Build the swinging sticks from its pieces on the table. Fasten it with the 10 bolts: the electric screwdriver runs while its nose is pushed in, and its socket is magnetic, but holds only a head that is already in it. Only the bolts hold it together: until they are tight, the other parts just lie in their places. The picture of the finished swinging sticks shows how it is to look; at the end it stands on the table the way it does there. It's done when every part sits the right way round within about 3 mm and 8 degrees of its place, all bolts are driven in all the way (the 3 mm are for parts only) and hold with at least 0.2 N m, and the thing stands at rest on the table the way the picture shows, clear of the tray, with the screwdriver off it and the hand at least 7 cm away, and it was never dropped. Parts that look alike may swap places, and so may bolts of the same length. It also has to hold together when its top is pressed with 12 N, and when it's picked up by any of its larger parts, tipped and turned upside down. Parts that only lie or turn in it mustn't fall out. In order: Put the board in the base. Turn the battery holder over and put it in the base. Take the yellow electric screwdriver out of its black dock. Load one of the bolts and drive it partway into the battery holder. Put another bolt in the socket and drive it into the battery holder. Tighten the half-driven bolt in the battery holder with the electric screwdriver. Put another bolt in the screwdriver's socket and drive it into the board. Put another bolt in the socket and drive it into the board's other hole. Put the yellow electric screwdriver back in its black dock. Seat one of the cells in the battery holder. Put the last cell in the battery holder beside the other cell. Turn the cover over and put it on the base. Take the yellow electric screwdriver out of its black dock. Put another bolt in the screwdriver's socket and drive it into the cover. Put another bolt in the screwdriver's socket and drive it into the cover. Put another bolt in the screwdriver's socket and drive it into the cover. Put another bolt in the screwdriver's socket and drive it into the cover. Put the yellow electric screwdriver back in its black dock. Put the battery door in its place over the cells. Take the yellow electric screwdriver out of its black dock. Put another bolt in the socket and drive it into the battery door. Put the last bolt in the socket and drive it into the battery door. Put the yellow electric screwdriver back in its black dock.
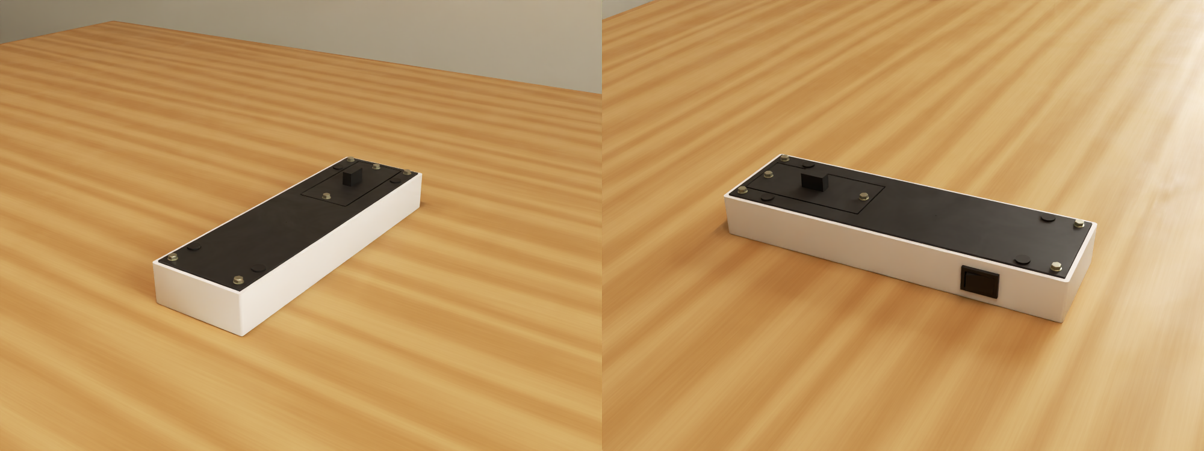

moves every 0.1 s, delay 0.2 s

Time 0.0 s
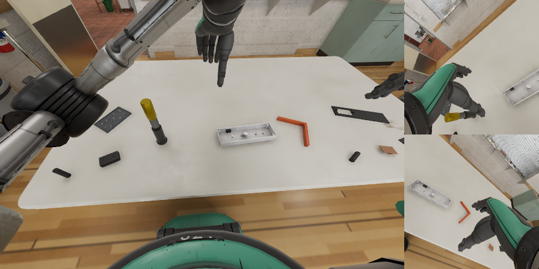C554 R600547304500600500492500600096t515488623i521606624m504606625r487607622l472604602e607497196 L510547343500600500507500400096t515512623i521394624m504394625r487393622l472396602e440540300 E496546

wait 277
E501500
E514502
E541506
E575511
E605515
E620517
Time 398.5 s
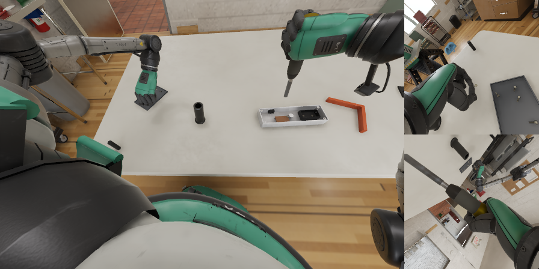C561 R552539344490506599405531489000t535564602i520536570m506535570r491531564l478531561e592578237 L440605352494600497532504595000t518461606i519448608m506456570r490460563l478460557e409528315 E526554

R470460490498490506500t500501499 L517488479499480504500
R471460490498490506500r499511491 L517488480498480505500
R471460490497490506500 L518489481498481505500
R472460490497491506500t499503499e501476522 L518489483498481506500
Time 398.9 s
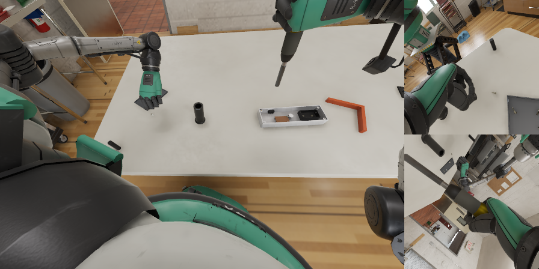C561 R540523340476508597406522475000t535563603i520536570m506535570r491531564l478531561e591572247 L447601343490599495505505600000t518460606i519449607m506456570r490460563l478460557e406527312 E526554

R472460489498491506500m499508488e503472520 L518489484497481506500
R473460489498490505500t498504499e507469517 L518489485497481506500
R475463490498491505500e505470516 L518489485496482506500
R478469493498492505500t498505497e507472512 L518490486496482506500
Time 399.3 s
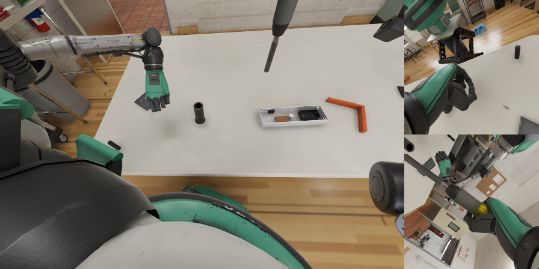C561 R528507336463508593408513463000t536563603i520536570m505535570r491531564l478531561e590563256 L454596335483598489478507597000t518460606i519449607m506456570r490460563l478460557e404527311 E526554

R484478495499494504500 L519490487495482506500e501496501
R490484497499496502500t498506496 L519490489495482506500
R495492498 L518490489494482506500
L517491489493482506500
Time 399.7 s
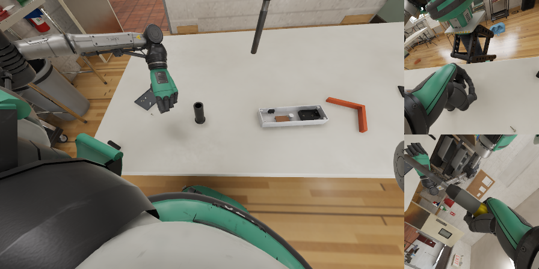C561 R518495333453507588412506452000t535563603i520536570m505535570r491531564l478531561e592552262 L461592329478595479454509588000t518460606i519449607m506456570r490460563l478460557e404526311 E526554

R500499499500500500500m500508488 L517490491493482506500
Rt497506496 L517490491492483506500
L517491492492483506500
Rt497507496 L517491492491483505500
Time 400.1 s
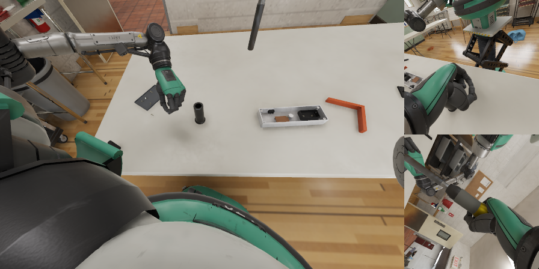C561 R517493332451507587413505451000t535564603i520536570m505535570r491531564l478531561e591551263 L468588325477591465432511573000t518460606i519449607m506456570r490460563l478460557e404526311 E526554

Rt499503498 L517491493491483505500
Rt500502499 L517492493490483504500
Rt500501499 L517492494490483504500
Rt499502499 L516492495489483503500
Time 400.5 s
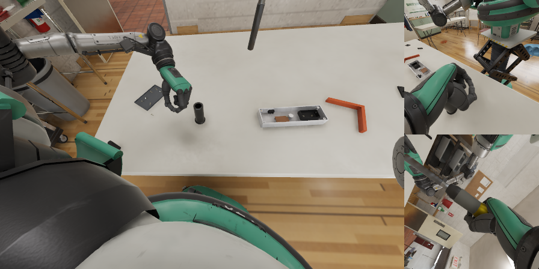C561 R517493332451507587413505451000t535564602i520536570m505535570r491531564l478531561e591551263 L475584321479584449416512554000t518460606i519449607m506456570r490460563l478460557e404526311 E526554

L516492495489483503500
Rt498503499 L516492495489483503500
Rt498504498 L517492496489484502500
L516492496488484501500
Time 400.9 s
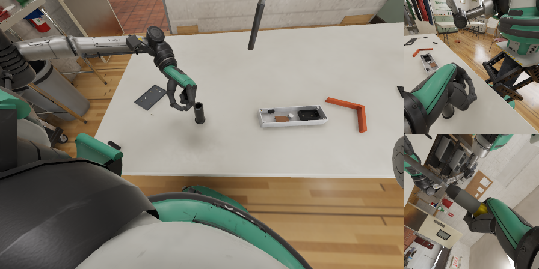C561 R517493332451507587413505451000t535563603i520536570m505535570r491531564l478531561e591551263 L481581318487575436407513534000t518460606i519449607m506456570r490460563l478460557e404527310 E526554

Rt498505498 L516493497488484501500
L516493497488484501500
Rt498505497m500508488 L516493497488485500500
L515493497487485499500
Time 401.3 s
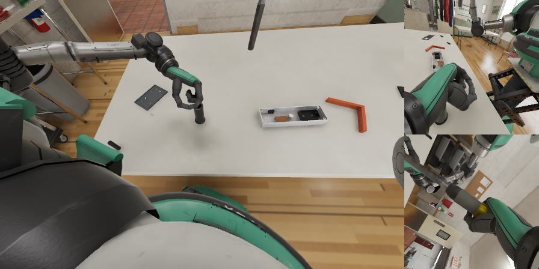C561 R517493332451507587413505451000t535563603i520536570m505535570r491531564l478531561e591551263 L489578316501564423401513510000t518460606i519449607m506456570r490460563l478460557e402527309 E526554

Rt498506496 L515494498487485498500
L515494498487484498500
Rt498506496 L515494498487484498500
L515494498487485497500
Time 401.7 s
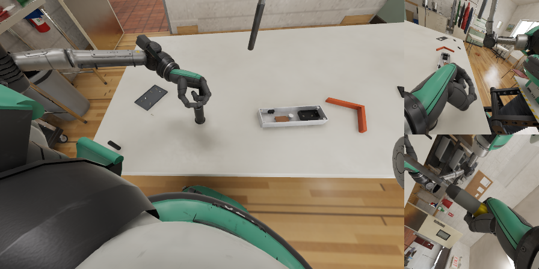C561 R517493332451507587413505451000t535564603i520536570m505535570r491531564l478531561e591551263 L497574315520547414402513484000t518460606i519449607m506456570r490460563l478460557e400529307 E526554

Rt498507496 L515494499488485496500
L516494499488485495500
Rt497507496 L516494499487485495500
Rr499510490 L516494499487485494500
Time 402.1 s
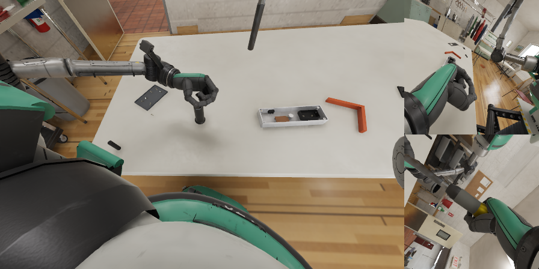C561 R517493332451507587413505451000t535564602i520536570m505535570r491531564l478531561e591551263 L504571314540530414408511461000t518460606i519449607m506456570r490460563l478460557e398530305 E526554

L516494499487485494500
L516494500488485494500
L517494501488486493500
L517494502488486492500
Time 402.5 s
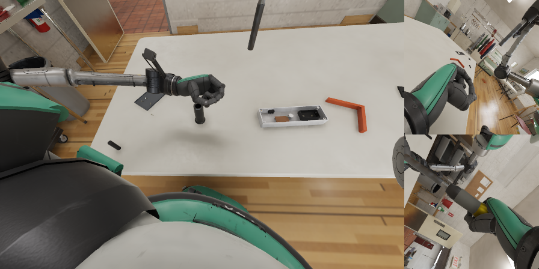C561 R517493332451507587413505451000t534565602i520536570m505535570r491531564l478531561e591551263 L511568314559512420419509442000t518460606i519449607m506456570r490460563l478460557e397532303 E526554

L518495502488486491500e507507506
Rt498507495 L518495503489486491500
L517495503490487491500
Rt498508495i502507485 L515496503490488492500
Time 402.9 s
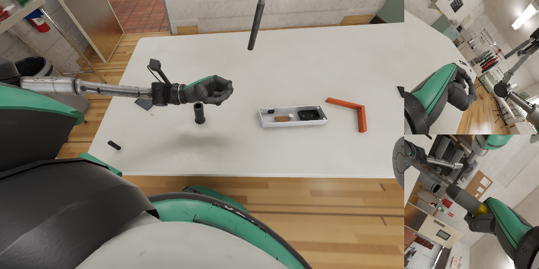C561 R517493332451507587413505451000t534565602i520536570m505535570r491531564l478531561e591551263 L519565316574492433433505426000t518460606i519449607m506456570r490460563l478460557e398534304 E526554

L511497503493491494500
Rt498506496 L507498502495494497500
Rt499502499
Rt499501499 L501499499499498499500
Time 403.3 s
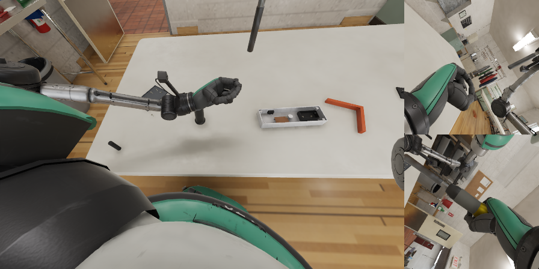C561 R517494332451507587413505451000t535565602i520536570m505535570r491531564l478531561e591551263 L525564318581476447446502416000t518460606i519449607m506456570r490460563l478460557e401540307 E526554

hold
Rt499502499r499511491
L500499500
hold
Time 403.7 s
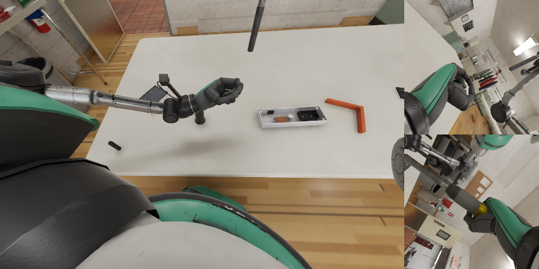C561 R517494332451507587413505451000t535563603i520536570m505535570r491531564l478531561e591551263 L526563318583474450449501414000t518460606i519449607m506456570r490460563l478460557e402541307 E526554

hold
hold
Ri501508486
L500500500
hold
hold
Rt499503498
Rt498504498
hold
hold
Rt498505498
Rt498505497
hold
Rt498506497
Rt498506497
hold
Rt498506496
hold
Rt497507496
Rt497507496
hold
Rt498507495
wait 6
Rt497507495
hold
hold
Rt498507495
hold
hold
hold
Rt498507496
hold
Rr498510491
Rt498508496
hold
hold
hold
Ri502507485l499508486
hold
Rt497508494
hold
Rt498505496m501509489r499510490
Rt499502499l500509486
Rt500501500
hold
Rt499502499m500508488l500509486
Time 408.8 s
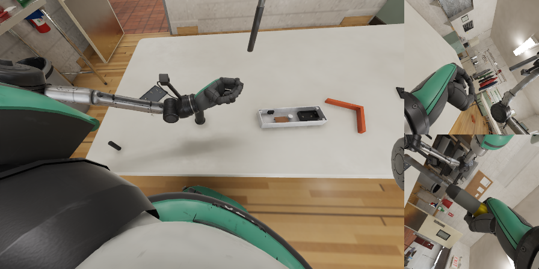C561 R517494332451507587413505451000t535564603i520536570m506535570r491531564l478531561e591551262 L526563318583474450449501414000t518460606i519449607m506456570r490460563l478460557e402541307 E526554

hold
Rr499511491
hold
Rm499508488
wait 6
Ri501508486
hold
hold
Rt498503498l501509486
Rt498504498
Rt498504497
Rm500508488l500508486
Rt498505497
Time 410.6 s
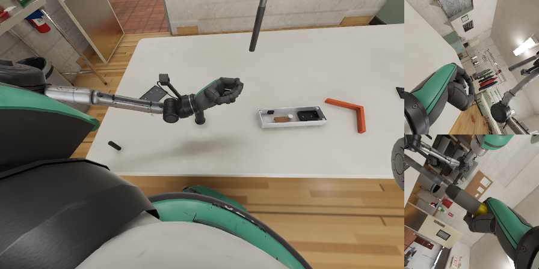C561 R517494332451507587413505451000t535563603i520536570m505535570r491532564l479531561e591551263 L526563318583474450449501414000t518460606i519449607m506456570r490460563l478460557e402541307 E526554

hold
Rl500508487
Rt498505497
Rt498506497
hold
hold
Rl499508487
Rt497506496r499510490
Rt497507496
hold
Rl500509488
hold
Rt498507495
Rt498508495
hold
Rt498508495
hold
hold
hold
Rt498508494
hold
hold
hold
Rt498508495l500509488
hold
hold
hold
hold
Rl499508489
hold
hold
Ri502507486
hold
Rr499510489
hold
hold
Rt497509495
hold
hold
hold
Rl500509488
Rt498509493m501508488
hold
hold
Rm500508488
Rt498509494
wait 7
Rm499508488
Rt499509494
hold
hold
hold
Rm500508488
hold
hold
Rl500509489
hold
Rt498508495
hold
hold
hold
Rr500510490
hold
hold
hold
Rt498508494
hold
Rr499509490
hold
hold
hold
hold
Rt498507495
Rt498507496l499508489
hold
Rr499509490 L500500500500501501500t500495497i501505497
Rm501508488 L499500502502502502500t501489493i502510493m500500499r500499499l501500499
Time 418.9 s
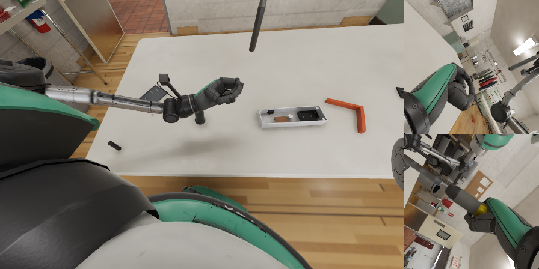C561 R517494332451507587413505451000t536566601i520536570m505535570r491532564l478531561e591551262 L526563318583474450449501414000t518460606i519449607m506456570r490460563l478460557e402541307 E526554

L497500504504504503500t502483489i503515489m500500497r500499497l501499498
L495502508506508504500t503481487i504516488l501499498
Rm500508488 L493504510508511506500i504517487m500500497r500499497l500499498
L493504513510512508500t503481487m500500497r500499497l500500498
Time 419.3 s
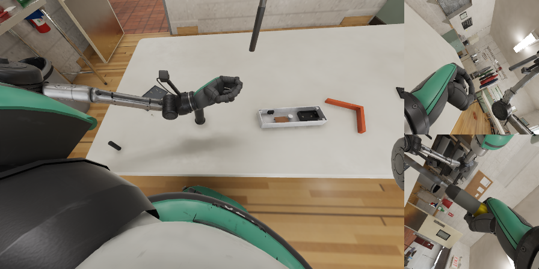C561 R517494332451507587413505451000t536565602i520536570m506535570r491532564l478531561e591551263 L526563319581478446445502416000t518459606i520450607m506456568r490459561l479460555e402540307 E526554

Rl500509489 L492504514511513509500i504517487m500500497l500500498
L492504514512514509500t503482487i504515488m500500497r500499498l500499498
L492505513512514509500t502484489i503514490m500499498r500499498l500499498
L492505513512514508500r500499499
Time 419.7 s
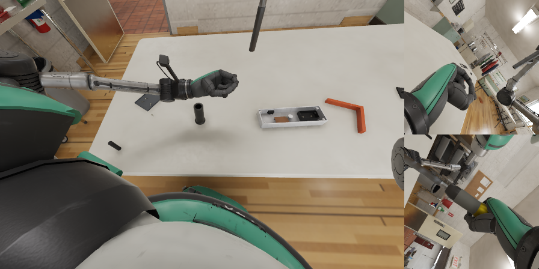C561 R517494332451507587413505451000t536565602i520536570m506535570r491532564l478531561e591551262 L522566324572495431431506428000t518459606i519450607m506456565r490458558l478459553e403536309 E526554

L492505513512514507500m500499500
Rr498509490 L492505512513515506500
Rm499508488 L492504511513515506500t502485490i503513490m500500501l501500501
L492504511513514506500r500500501
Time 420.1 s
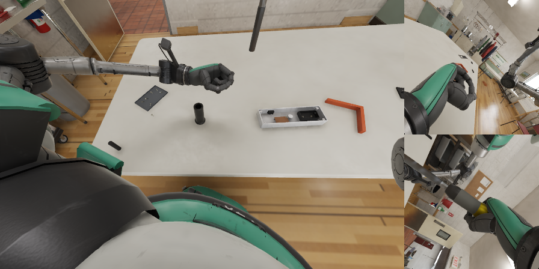C561 R517494332451507587413505451000t536565602i520536570m506535570r491532564l478531561e591551262 L518569329557514419418509444000t518459607i520450608m506455563r490457557l478458551e407532313 E526554

L491503511513514505500e517490513
L491503510513515504500t502484489i503514490
Rr499510490 L491504510513515503500
L491503511513515502500
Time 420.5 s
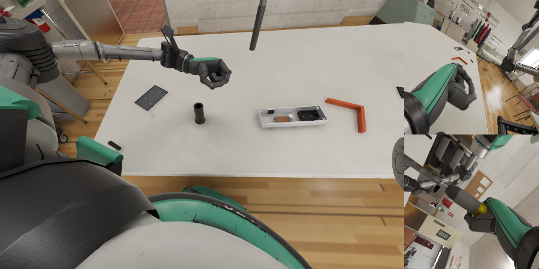C561 R517494332451507587413505451000t536565602i520536570m505535570r490531564l478531561e591551263 L514571333538533414408511464000t518459607i519450608m506455564r490457557l479458552e413529317 E526554

Rm500508488 L490504509513516502500t502486490i503512491m500500501
Rr500509490 L490503509513516502500t501492494i501506495m500502503r500500502l500501502
L490504508513515501500t500500498i500497499m500503506r500502506l501503504
L490504508512515500500t499504500i499494500m500500505r500501504l500501504
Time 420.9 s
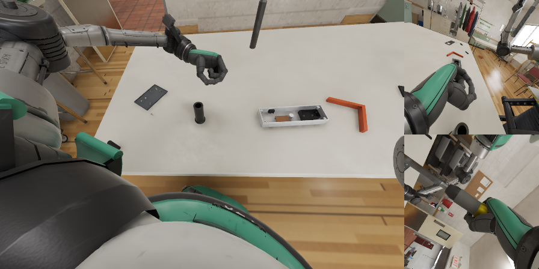C561 R517493332451507587413505451000t536565602i520536570m505535570r490532564l478531561e591550263 L509573337518549415402513486000t518459607i519450608m506455565r490457558l479458552e420526321 E526554

L489504508512516500500m500500506l500501502
L489504508512516499500m500500503r500500502l500500502
L489504507512516499500m500500502
L488505505512516498500m500499502r500500502l500500502
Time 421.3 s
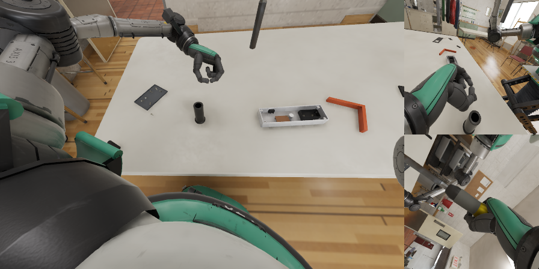C561 R517493332451507587413505451000t536565602i520536570m505535570r491532564l478531561e591551263 L505575340503561421401514507000t517461606i519445607m506457571r490458562l479460556e427524324 E526554

L487505505512516498500r500500502l500500502
L487505506511516497500
L487505506511516497500r500501501
Ri501507486 L487506505510516496500r500501501
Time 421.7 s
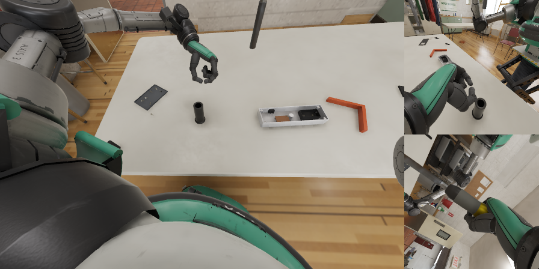C561 R517493332451507587413505451000t536565602i520536570m505535570r491532564l478531561e591551263 L500578344489574433406513530000t517463606i519444608m506457574r490459565l479461559e431523325 E526554

L486507504510517495500
Rr499509489 L485508504510517495500
Rm501508488 L484508504510517495500
L483508503509517495500
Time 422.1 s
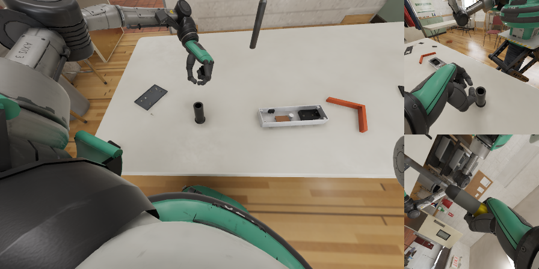C561 R517493332451507587413505451000t536565602i520536570m505535570r491532564l478531561e591551263 L494581346480583448416513552000t517463607i519443608m506457574r490460566l479461559e433523326 E526554

L483508502508518494500t501503500i500497500e499496499
L483509502507518494500
L482509503507518494500t500502500
L481511502506518494500
